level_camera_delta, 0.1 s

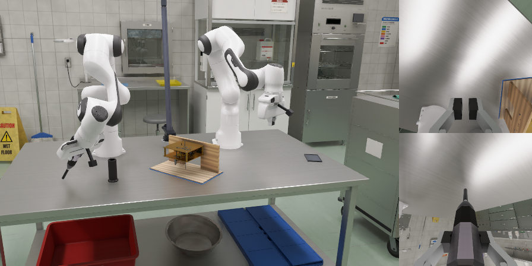R -529 515 1483, -52 76 38, -58 1 -82, 33. L 361 413 1726, 1 100 0, -67 0 -74, 8. Camera 663, 0 26 96, 100 -2 0

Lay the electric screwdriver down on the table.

R501507499499500501467 L500500500500500500501
